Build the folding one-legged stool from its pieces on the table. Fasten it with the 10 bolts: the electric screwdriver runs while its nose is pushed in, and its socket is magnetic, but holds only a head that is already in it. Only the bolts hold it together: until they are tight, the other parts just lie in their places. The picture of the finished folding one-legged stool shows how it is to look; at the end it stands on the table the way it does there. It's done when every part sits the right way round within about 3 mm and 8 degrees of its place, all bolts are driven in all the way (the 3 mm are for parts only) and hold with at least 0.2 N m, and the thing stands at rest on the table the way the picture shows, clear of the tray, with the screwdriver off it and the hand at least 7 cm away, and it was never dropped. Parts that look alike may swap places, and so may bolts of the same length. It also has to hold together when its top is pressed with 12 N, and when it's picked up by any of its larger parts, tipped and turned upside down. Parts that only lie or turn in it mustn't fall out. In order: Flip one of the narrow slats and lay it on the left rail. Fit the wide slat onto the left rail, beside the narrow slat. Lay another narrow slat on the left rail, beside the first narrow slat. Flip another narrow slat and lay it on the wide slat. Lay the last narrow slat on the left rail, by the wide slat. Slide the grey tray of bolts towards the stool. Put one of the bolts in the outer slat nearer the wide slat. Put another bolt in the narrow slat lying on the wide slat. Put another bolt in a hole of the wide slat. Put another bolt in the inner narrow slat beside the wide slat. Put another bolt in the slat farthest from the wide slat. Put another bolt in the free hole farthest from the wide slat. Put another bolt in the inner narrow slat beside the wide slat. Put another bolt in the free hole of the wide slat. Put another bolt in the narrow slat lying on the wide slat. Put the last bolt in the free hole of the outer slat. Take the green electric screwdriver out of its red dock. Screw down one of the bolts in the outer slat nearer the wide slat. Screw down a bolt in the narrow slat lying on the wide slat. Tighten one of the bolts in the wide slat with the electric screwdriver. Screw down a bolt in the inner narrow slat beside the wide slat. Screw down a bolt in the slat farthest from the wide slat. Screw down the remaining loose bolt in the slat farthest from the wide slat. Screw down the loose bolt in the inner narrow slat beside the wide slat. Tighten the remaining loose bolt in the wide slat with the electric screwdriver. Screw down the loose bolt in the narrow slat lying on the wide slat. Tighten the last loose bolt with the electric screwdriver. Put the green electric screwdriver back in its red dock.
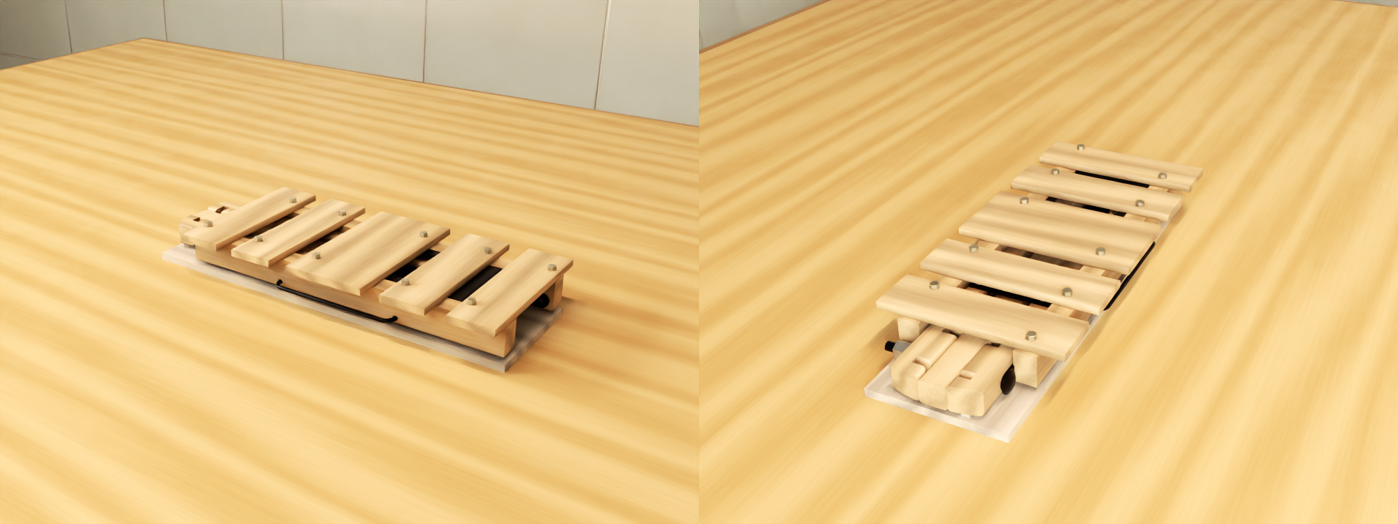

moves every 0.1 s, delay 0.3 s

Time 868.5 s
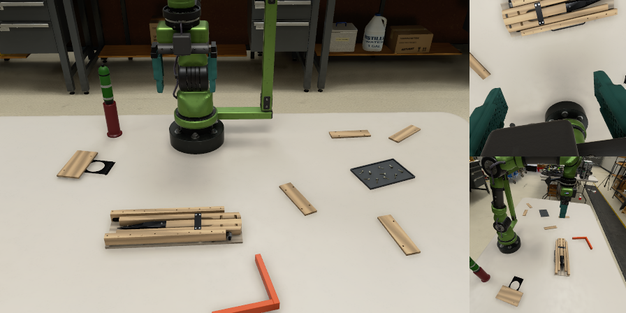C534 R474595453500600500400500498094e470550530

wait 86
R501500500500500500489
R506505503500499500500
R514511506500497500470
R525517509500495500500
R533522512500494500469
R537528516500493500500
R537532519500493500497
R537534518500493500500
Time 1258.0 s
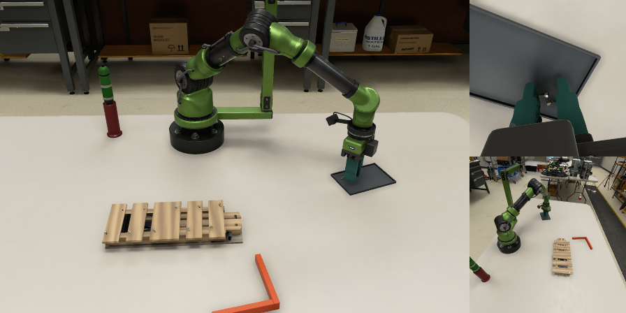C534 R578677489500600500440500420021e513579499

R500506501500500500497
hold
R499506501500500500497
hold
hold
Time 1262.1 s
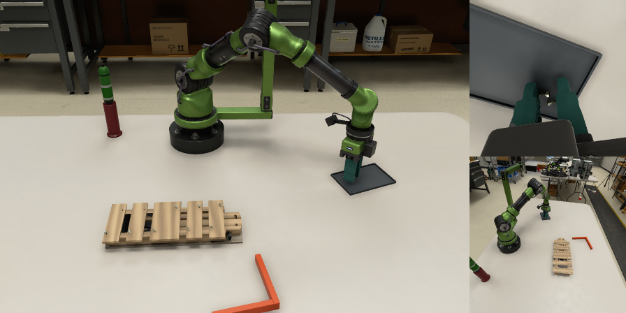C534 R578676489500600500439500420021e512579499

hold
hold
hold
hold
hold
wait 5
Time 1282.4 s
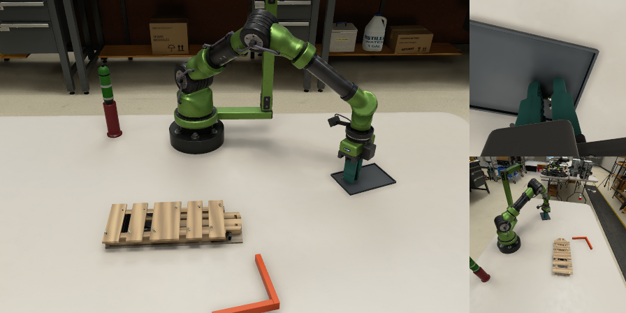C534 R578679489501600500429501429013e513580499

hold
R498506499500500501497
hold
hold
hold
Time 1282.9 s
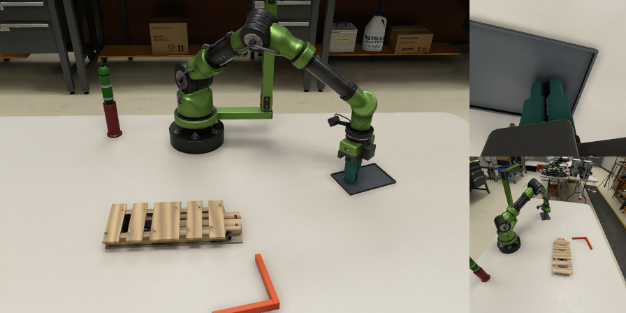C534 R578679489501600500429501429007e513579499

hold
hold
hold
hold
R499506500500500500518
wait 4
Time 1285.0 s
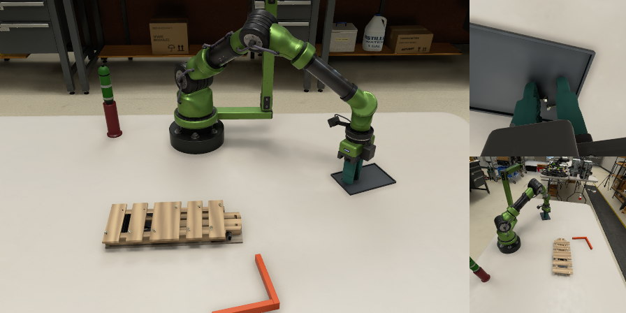C534 R578679488500600500429500429020e513580499

R504487497
R504492498
R502496498
hold
hold
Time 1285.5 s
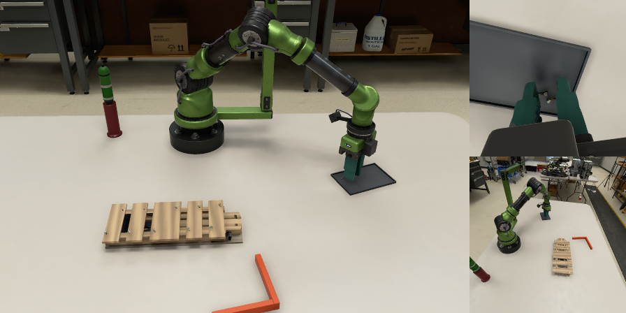C534 R578674488500600500429500429021e512578499

hold
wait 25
R499504502
R497510505500501500500
R496512505
R497510503
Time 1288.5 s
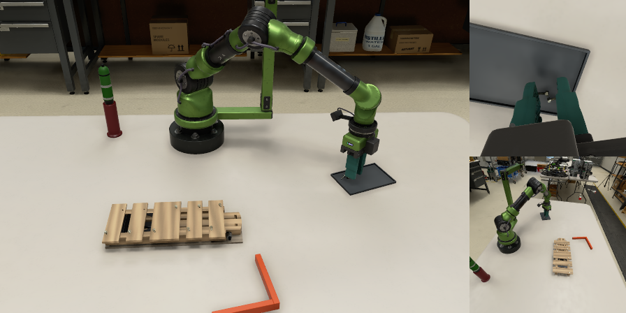C534 R579673487500600500429500429021e512578499

R499508502
R500507501
R500505501
hold
R499503501500500500497
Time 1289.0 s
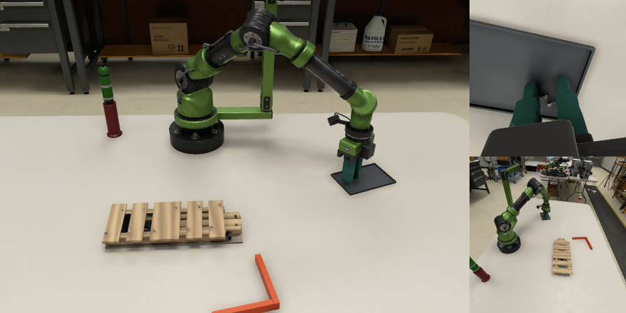C534 R577678489500600500429500430021e513579499

hold
hold
hold
R499503500500500501497
hold
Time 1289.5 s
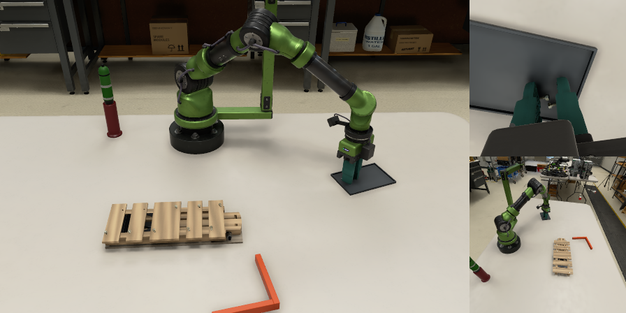C534 R578679489501600500429500430021e513579499

R499503499500500501497
hold
R499503499499500500497
hold
R499503499500500500497
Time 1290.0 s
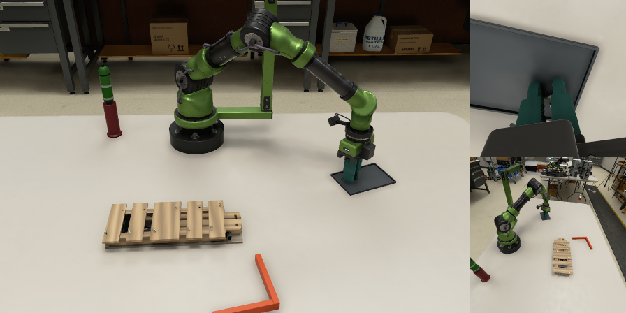C534 R578679489500600500429501430012e513579499

hold
hold
R499504500
R499504500499500500497
hold
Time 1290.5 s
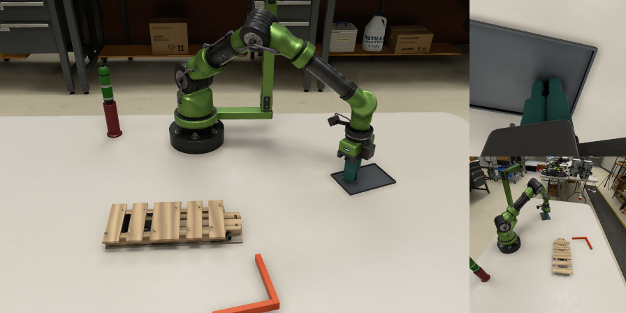C534 R578679489501600500429501430005e513579499

hold
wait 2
R499505501501500501506
hold
R499505501500500500500
hold
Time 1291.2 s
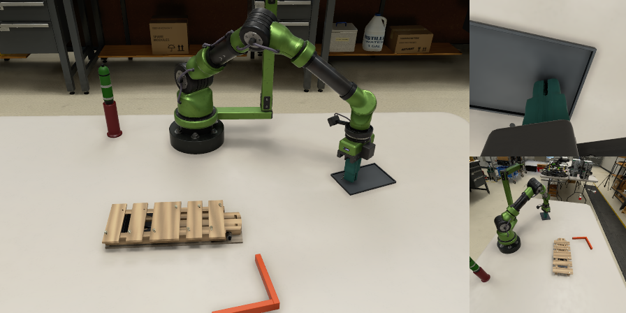C534 R578678489501600499429500430003e513579499

hold
hold
hold
hold
hold
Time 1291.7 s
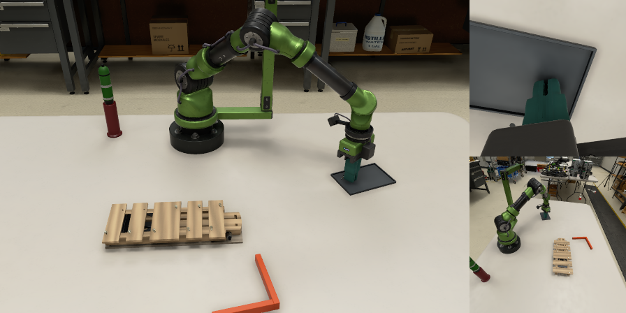C534 R578678489501600500428500430003e513579499

hold
R499505501500500500518
hold
hold
hold
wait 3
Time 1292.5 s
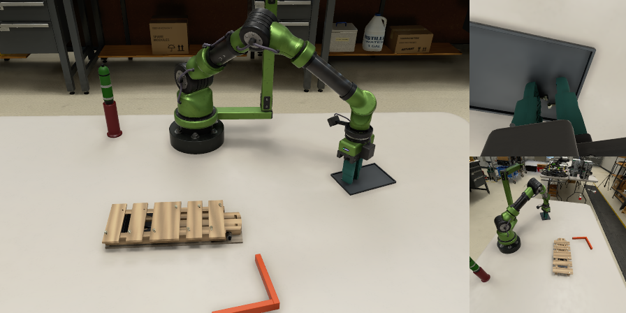C534 R578679489501600499428500430020e513579499

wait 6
R500503502
R500497502
R501490501
R503486499
R504488497
R503492497
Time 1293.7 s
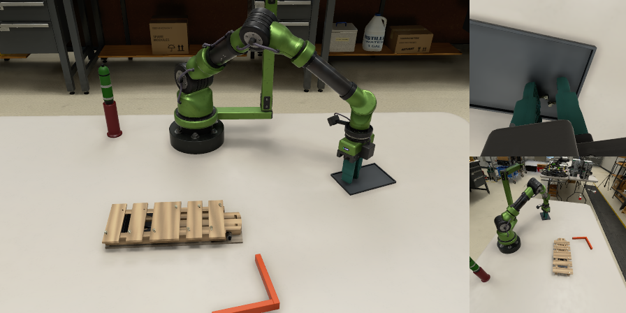C534 R577678489500600500428500430021e513579499

R501496497
hold
hold
hold
hold
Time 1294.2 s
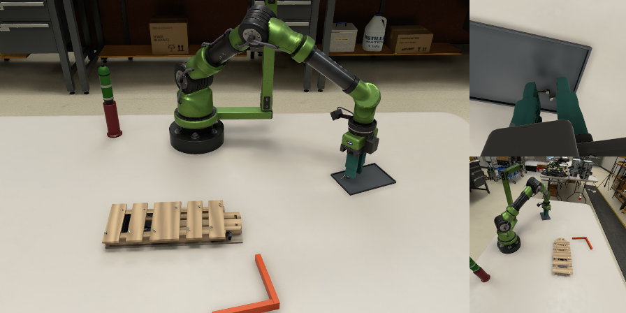C534 R579673488501600500428500430021e512577500

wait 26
R499504502500501500500
R497511504500504500500
R496513505500504500500
R498510503500503500500
R500508501
R500507500
R500505500
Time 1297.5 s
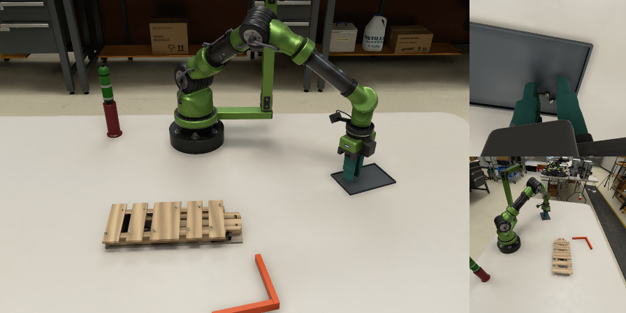C534 R578677489501600499426500433021e512578500

R499504500
R499504500500500501497
hold
hold
hold
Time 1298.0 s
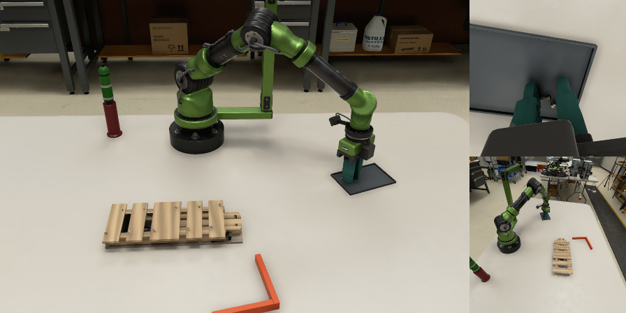C534 R578679489501600500425500434021e513579500

R499504500500500500497
R498504499500500500497
R498504499500500501497
R498504499500500501497
R498504499500500501497
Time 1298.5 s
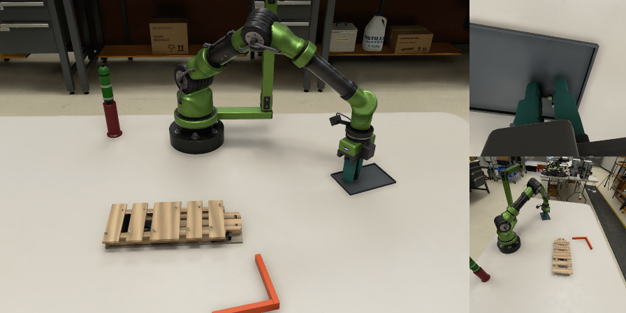C534 R578679490501600500425500434017e513579500

R498504498499500500497
R498504498499500500497
hold
R498505499500500501500
hold
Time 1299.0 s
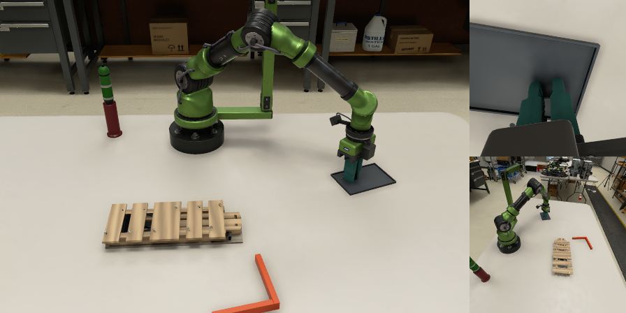C534 R578679490501600500425501434011e513579500

R498504499500500501497
hold
hold
hold
R499505500499500500497
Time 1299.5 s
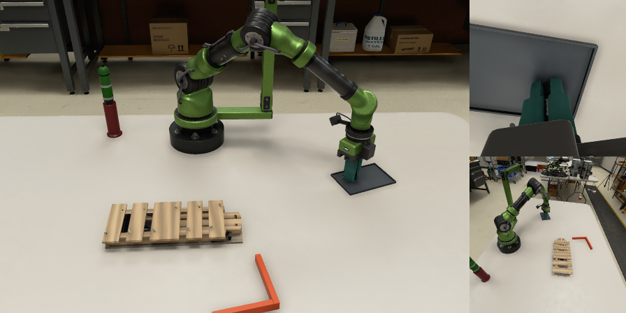C534 R578678489501600500425501434006e513579500

hold
hold
hold
hold
hold
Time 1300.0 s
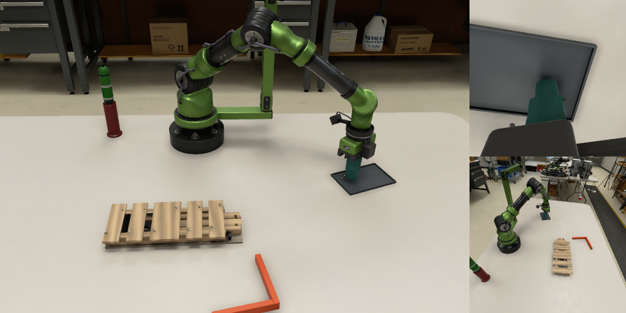C534 R578678489501600499425500434000e513579500

hold
R498508500500500501520
hold
hold
hold
hold
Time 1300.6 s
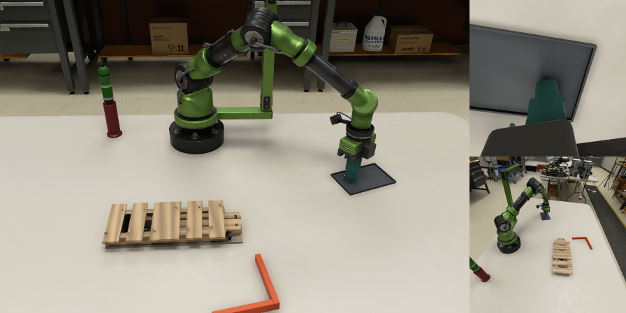C534 R578678489500600500425500434000e513579500

R499505501
hold
hold
hold
hold
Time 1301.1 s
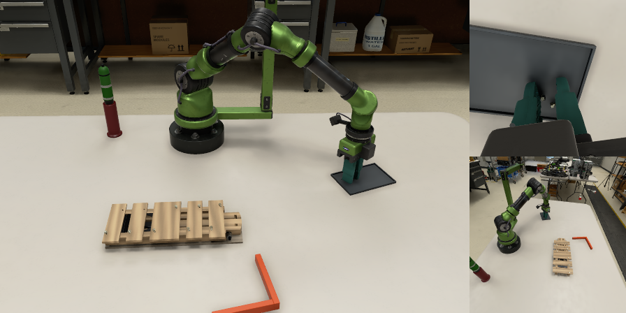C534 R578679489500600500425500434020e513579500

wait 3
R499502501
R499496500
R500490499
R502486497
R503488497
hold
R501498499
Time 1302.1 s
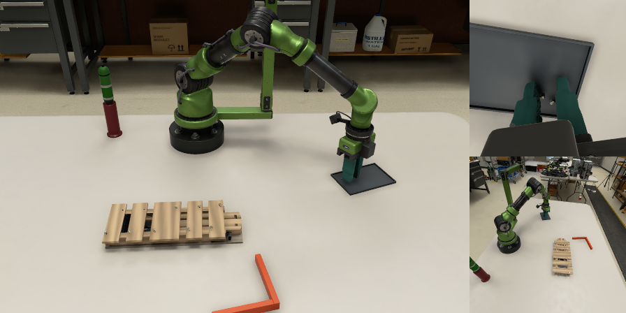C534 R578677489500600500425500434020e513578500

hold
hold
hold
hold
hold
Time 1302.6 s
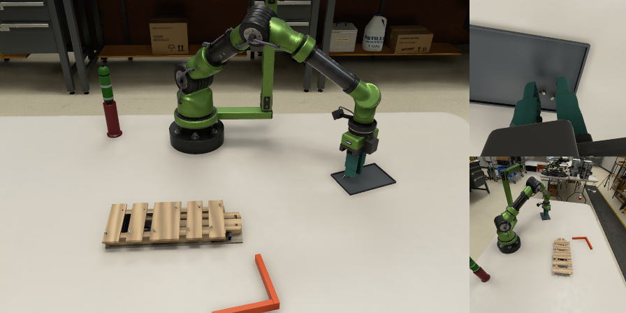C534 R579674488500600499425500434020e512577501

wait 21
R500502501500501500500
R500508505500504500500
R499512507500506500500
R499511505500505500500
R500509502
R501507501
R501505500
R500504500
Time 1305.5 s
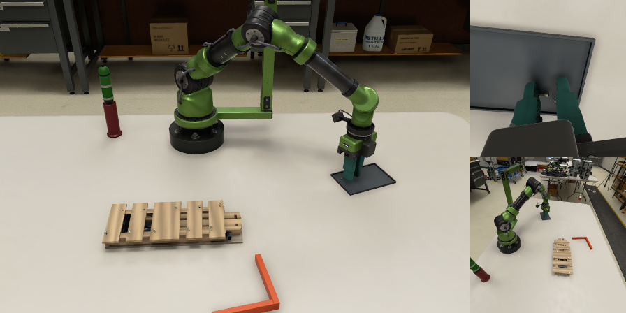C534 R578677490500600499421500439020e514578501

hold
R499504501501500500497
hold
hold
hold
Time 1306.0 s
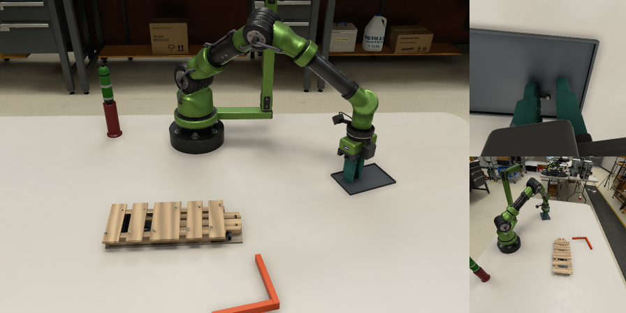C534 R579679490500600499421500439020e514579501

hold
R498504500499500501497
hold
R498504499500500501497
hold
